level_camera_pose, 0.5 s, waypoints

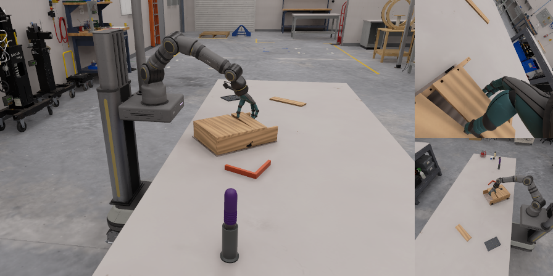R 173 510 1432, -16 97 -18, 91 21 35, 65, tips 13 0 105, 18 78 106, 3 78 105. Base. Camera 607, 0 40 92, 100 1 0
R543627608484597482591521535065t500500500i500500500m500500500 B500500500

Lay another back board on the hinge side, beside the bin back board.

R541627608484597482591521535065i500499500m500499500
